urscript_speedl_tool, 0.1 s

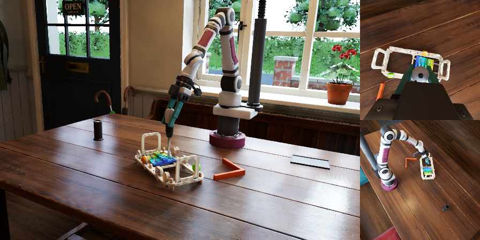R -36 291 1113, -36 90 -24, -56 0 83, 35. Camera 471, 1 24 97, 100 -3 0

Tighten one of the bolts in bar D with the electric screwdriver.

speedl(in_tool([0.000, 0.000, 0.000, 0.00, 0.00, 0.00]), a=5)
rq_move(252)
